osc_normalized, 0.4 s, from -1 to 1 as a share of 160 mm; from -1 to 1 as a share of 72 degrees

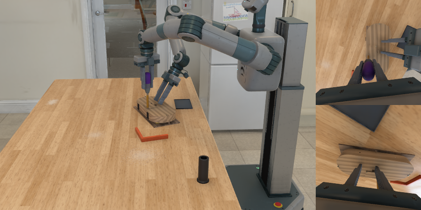R 578 -3 831, 50 19 -84, -35 94 0, 50. L 638 79 944, 1 -1 -100, -87 -50 0, 34. Base. Camera 645 1947 1562, -3 -93 -36, -100 4 -1

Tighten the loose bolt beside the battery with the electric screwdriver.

[0.000, 0.000, 0.000, 0.000, 0.000, 0.000, 0.22, -0.001, -0.002, -0.016, 0.000, 0.000, 0.000, 0.62, 0.000, 0.000, 0.000]
